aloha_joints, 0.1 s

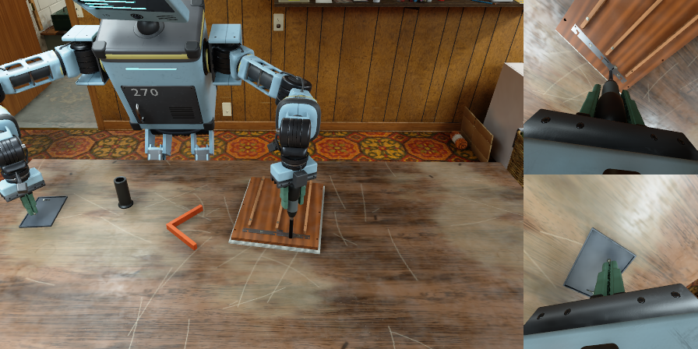R joints 114 53 -103 93 -94 74 -8, 531 -329 800, 0 0 -100, 76 -65 0, 2. L joints 108 46 -69 56 -104 97 -148, 627 458 912, 1 0 -100, -42 91 0, 36. Torso joints 391. Base. Camera 1488 387 1587, -83 -1 -56, -1 100 0
[1.888, 0.795, -1.204, 0.971, -1.815, 1.688, -2.576, 0.33, 1.982, 0.926, -1.798, 1.628, -1.636, 1.286, -0.141, 0.02, 0.391, 0.000, 0.000, 0.000]

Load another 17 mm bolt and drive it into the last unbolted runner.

[1.891, 0.797, -1.201, 0.976, -1.811, 1.695, -2.573, 0.00, 1.981, 0.927, -1.798, 1.628, -1.636, 1.284, -0.142, 0.00, 0.391, 0.000, 0.000, 0.000]
